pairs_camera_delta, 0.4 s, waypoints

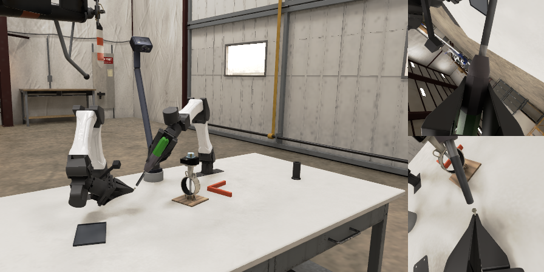R -276 202 1261, 74 44 50, 24 52 -82, 1. L -192 94 1229, -28 49 -83, 84 54 4, 30. Camera 511, 2 -99 -17

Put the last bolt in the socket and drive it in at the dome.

R: position x=+1 y=-2 z=+0 rotation rx=+0.0 ry=+0.0 rz=-0.1 grip=-1 | L: position x=+0 y=+0 z=+0 rotation rx=+0.1 ry=+0.0 rz=+0.0 grip=-10
